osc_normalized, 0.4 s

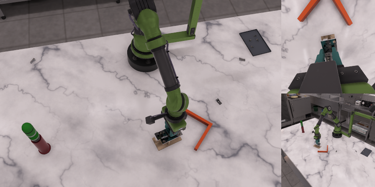R 411 12 78, 0 0 -100, 97 25 0, 27. Camera 816 -187 1096, -49 10 -86, 20 98 0

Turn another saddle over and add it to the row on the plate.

[-0.003, -0.010, -0.040, 0.000, 0.000, 0.000, 1.00]
